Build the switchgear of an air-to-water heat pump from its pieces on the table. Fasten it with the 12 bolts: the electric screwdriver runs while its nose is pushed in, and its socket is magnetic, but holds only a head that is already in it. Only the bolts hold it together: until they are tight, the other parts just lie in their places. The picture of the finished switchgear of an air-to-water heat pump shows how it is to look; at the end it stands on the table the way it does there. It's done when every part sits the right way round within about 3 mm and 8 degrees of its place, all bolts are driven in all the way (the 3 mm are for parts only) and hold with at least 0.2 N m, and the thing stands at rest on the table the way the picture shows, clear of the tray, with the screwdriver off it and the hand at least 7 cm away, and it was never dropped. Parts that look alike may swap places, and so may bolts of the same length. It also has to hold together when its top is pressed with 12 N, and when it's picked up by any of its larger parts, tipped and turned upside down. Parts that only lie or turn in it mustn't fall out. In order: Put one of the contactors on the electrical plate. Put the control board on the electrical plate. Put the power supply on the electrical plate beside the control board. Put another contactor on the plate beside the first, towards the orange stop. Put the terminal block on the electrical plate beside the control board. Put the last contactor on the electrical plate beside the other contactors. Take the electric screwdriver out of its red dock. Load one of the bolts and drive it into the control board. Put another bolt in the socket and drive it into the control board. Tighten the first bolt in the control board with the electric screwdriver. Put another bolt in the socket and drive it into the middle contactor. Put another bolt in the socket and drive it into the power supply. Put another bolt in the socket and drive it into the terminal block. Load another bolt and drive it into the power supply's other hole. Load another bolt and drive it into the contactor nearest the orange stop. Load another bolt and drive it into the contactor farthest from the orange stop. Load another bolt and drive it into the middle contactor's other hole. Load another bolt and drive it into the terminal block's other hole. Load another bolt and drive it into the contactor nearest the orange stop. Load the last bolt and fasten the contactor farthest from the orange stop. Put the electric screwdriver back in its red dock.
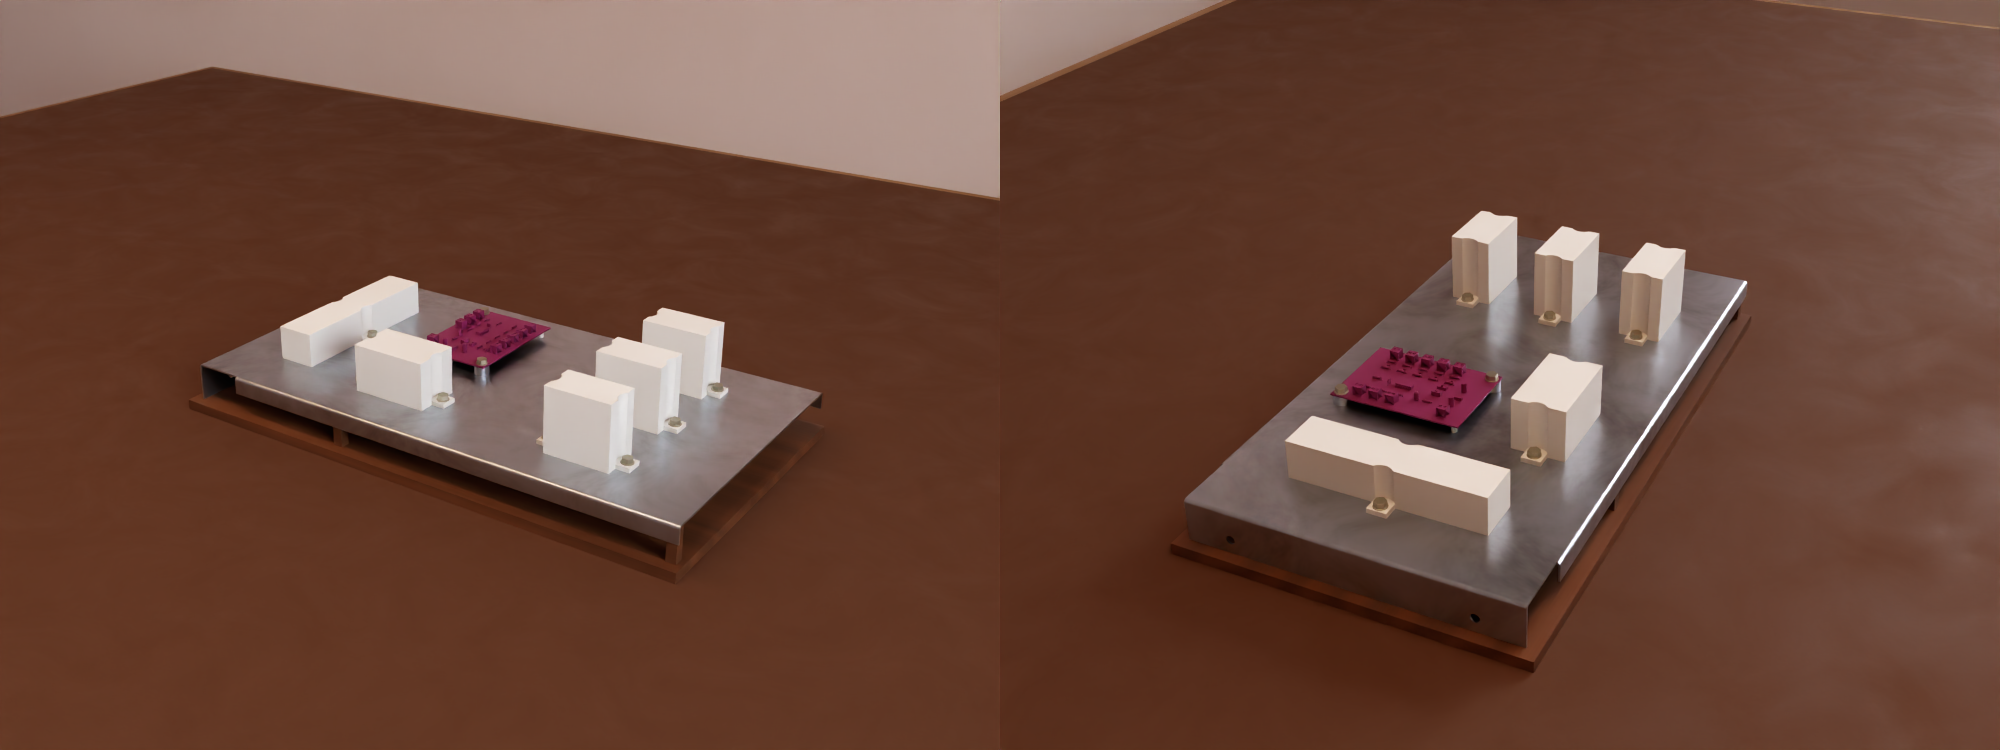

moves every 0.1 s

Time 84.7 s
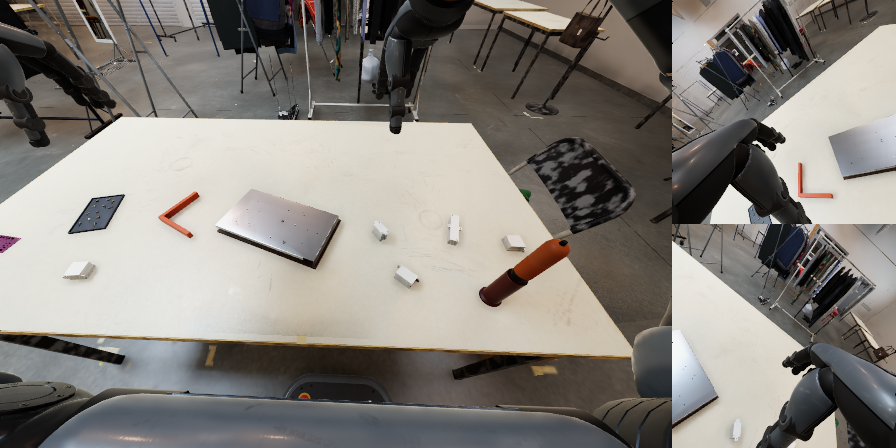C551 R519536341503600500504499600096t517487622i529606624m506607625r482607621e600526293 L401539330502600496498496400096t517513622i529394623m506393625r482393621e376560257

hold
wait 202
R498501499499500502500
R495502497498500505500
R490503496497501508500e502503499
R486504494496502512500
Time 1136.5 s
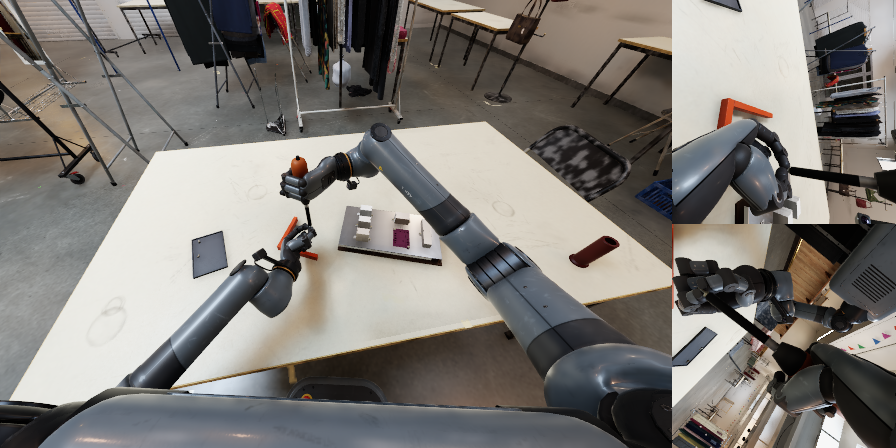C551 R470589352402502522478503402000t538558605i524537569m506536569r487533563e573589296 L487622346572479566543439433000t517460607i524450609m506455565r487458558e404611234

R499499495500489500500i499509487m503509489r501511491 L498499501498511502500e455457546
R500500501500501500500i499509487m503509489r501511491 L498499500499499502500e485483521
R502499504500512500500i499509486m503509489r501511491 L502499498499489501500
R503499506500518500500i499509486m503509489r501511491 L503498497500482501500
R503499508500521500500i499509486m503509489r501511491 L502498498500478500500
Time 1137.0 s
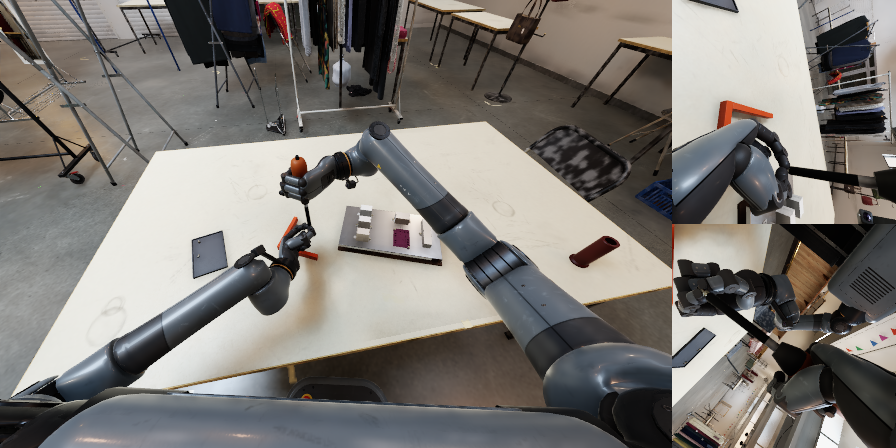C551 R470589353404502527473503404000t538558605i524537569m506536569r487533563e574590295 L486622347569482570548439437000t517460607i524450609m506455565r487458558e398606244

R503500509500523499500i499509487m503509489r501511491e526509484 L502498498500477500500
R505500509500524499500i499509487m503509489r501511491 L503499499500476500500
R507500509500524500500i499509486m503509489r501511491 L503499499500476500500
R508501509500525500500i499509486m503509489r501511491e526497487 L503499499500475500500
R507501509500525500500i499509486m503509489r501511491 L503499500501475500500
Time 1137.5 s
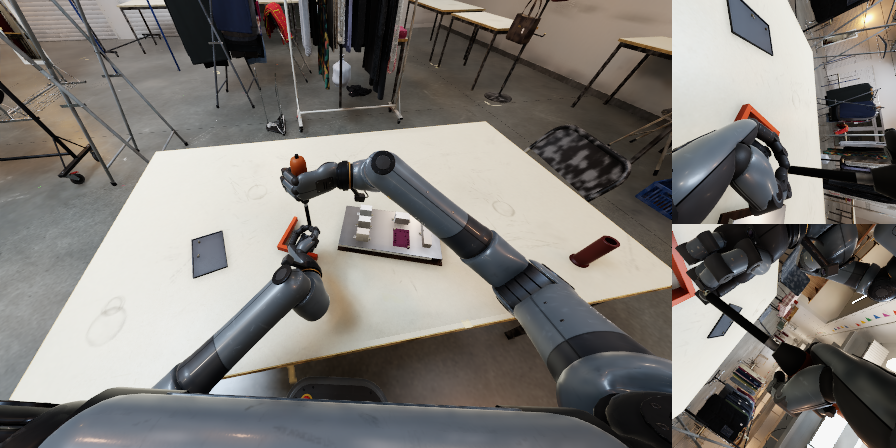C551 R473589358424503565435503424000t538558605i524537569m506536569r487533563e587592288 L487622348533482593570439463000t516460607i524450609m506455565r487458558e422620238

Ri499509487m503509489r501511491e518487498
R501499499500500501500i499509487m503509489r501511491 L501498500500500500500t502497498
R497500495500488500500i499509487m503509489r501511491 L498499500500511500500e475493500
R494501492500481500500i499509486m503509489r501511491 L496499500500519500500
R494499492500477500500i499509486m503509489r501511491e478504510 L497499500500523500500
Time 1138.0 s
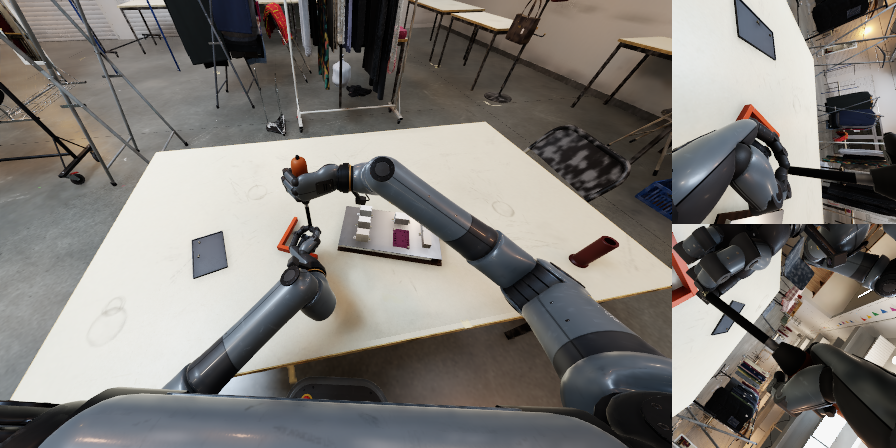C551 R473589358422503563437503422000t538558605i524537570m506536569r487533563e587592288 L487622348536482591569439461000t516460607i524450609m506455565r487458558e420620238

R494499492500476500500i499509487m503509489r501511491 L498499500500524500500
R495498492500477500500i499509487m503509489r501511491 L498498500500523500500
R496498492500478500500i499509487m503509489r501511491 L498499500500522500500
R498498494500485501500i499509487m503509489r501511491e484491512 L499499500500515500500
Ri499509486m503509489r501511491
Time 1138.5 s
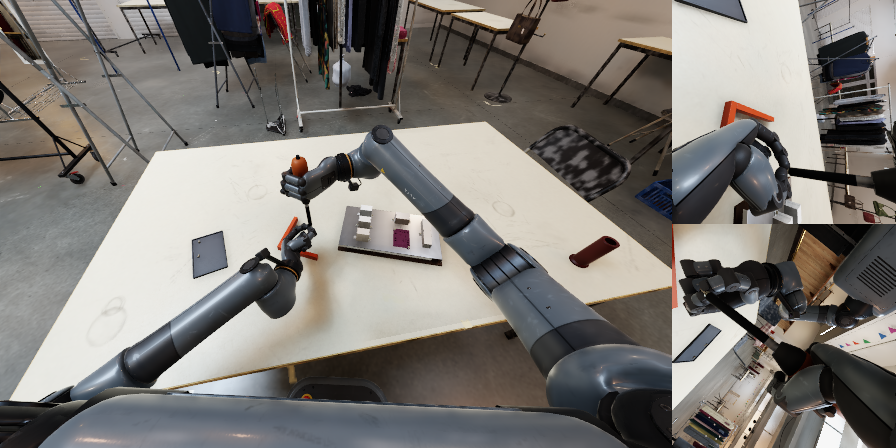C551 R471589354405502530470502405000t538558605i524537569m506536569r487533563e576590295 L487622346567481572549439438000t516460607i524450609m506455565r487458558e400607242

Ri499509487m503509489r501511490
Ri499509487m503509489r501511491
Ri499509487m503509489r501511491
Ri499509486m503509489r501511491
Ri499509486m503509489r501511491 L500500500i500504498m500500501
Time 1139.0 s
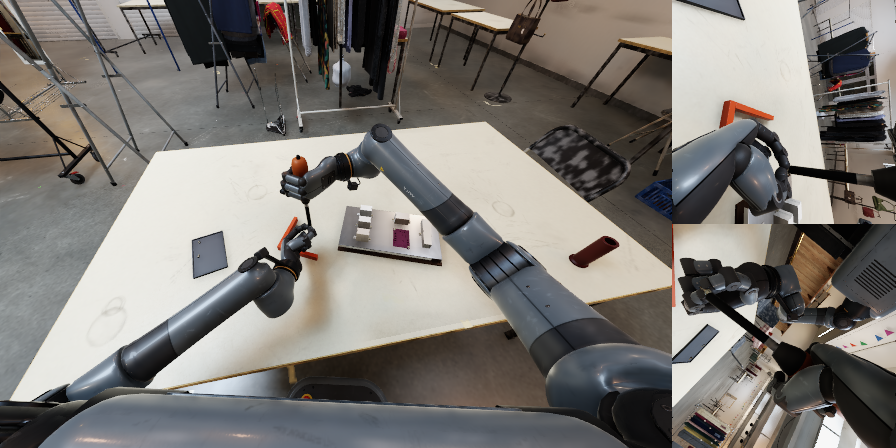C551 R471589354404502529471502404000t538558605i524537569m506536569r487533563e576589295 L487622346568481571549439438000t516460607i524450609m506455565r487458558e399607242

R500499499i499509487m503509489r501511491 L501501501t502497499r500500501
Ri499509487m503509489r501511491 L501502500500498500500t502498499i500503498m500501502
Ri499509487m503509489r501511491 L500504499500494500500m500501502r500501502
Ri499509486m503510489r501511491 L500505499500490500500m500500502r500501502
Ri499509486m503510489r501511491 L501506499500487500500m500500502
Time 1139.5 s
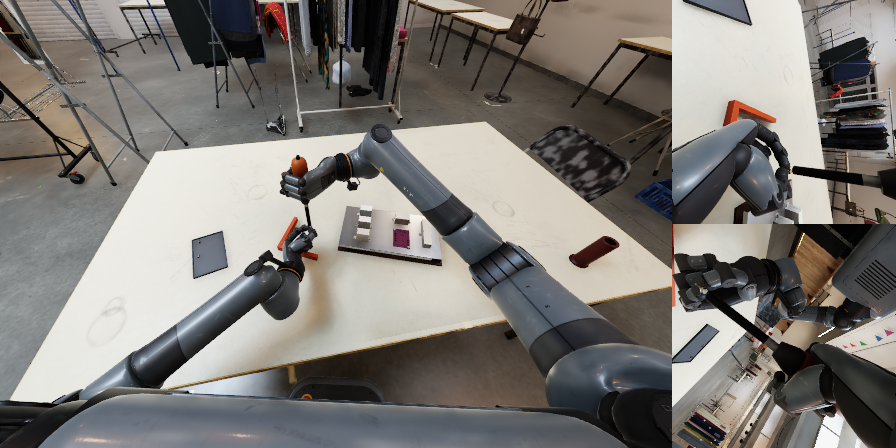C551 R470589354404502529471502404000t538558605i524537569m506536569r487533563e576589295 L487623347562481576554439442000t517460607i524450609m506456567r487459560e404611240

Ri499509487m503509489r501511491 L501506499500486500500i500502499m500500502r500500502
Ri499509487m503509489r501511491 L501506500500486500500
R500499500500499499500i499509487m503509489r501511491 L501505500500490500500m500500501
Ri499509486m503509489r501511491 L500503499500495500500m500500501
R500499500500500499500i499509486m503509489r501511491 Lt501498499
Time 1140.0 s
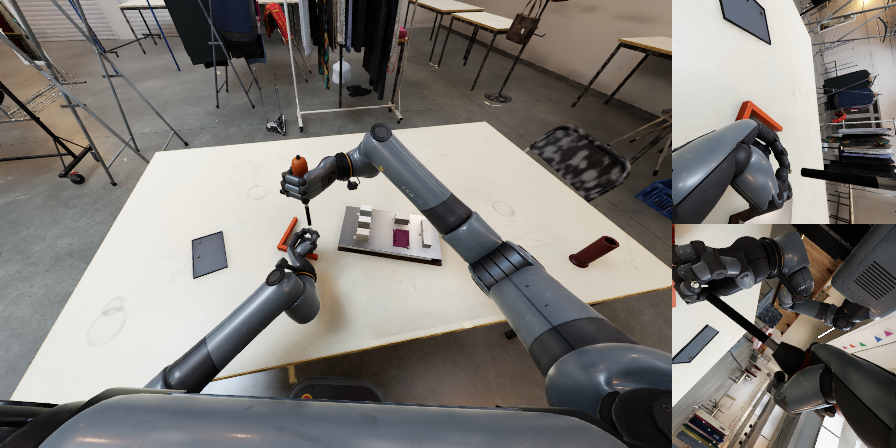C551 R470589354404502528472502404000t538558605i524537569m506536569r487533563e575589296 L487626348546481587564439453000t517460607i524450609m506456570r487459562e416618237

Ri499509487m503509489r501511491
Ri499509487m503509489r501511491 L500499500r500500501
Ri499509487m503509489r501511491
Ri499509486m503509489r501511491
Ri499509486m503509489r501511491
Ri499509487m503509489r501511491 Lm500500501
Ri499509487m503509489r501511491
Ri499509487m503509489r501511491
Ri499509486m503509489r501511491
Ri499509486m503509489r501511491
Ri499509487m503509489r501511491
Ri499509487m503509489r501511491
Ri499509487m503509489r501511491
Ri499509486m503509489r501511491
Ri499509486m503509489r501511491
Ri499509487m503509489r501511491
Ri499509487m503509489r501511491
Ri499509487m503509489r501511491
Ri499509486m503509489r501511491
Ri499509486m503509489r501511491
Ri499509487m503509489r501511491
Ri499509487m503509489r501511491
Ri499509487m503509489r501511491
Ri499509486m503509489r501511491
Ri499509486m503509489r501511492
Ri499509487m503509489r501511492
Ri499509487m503509489r501511491
Ri499509486m503509489r501511491
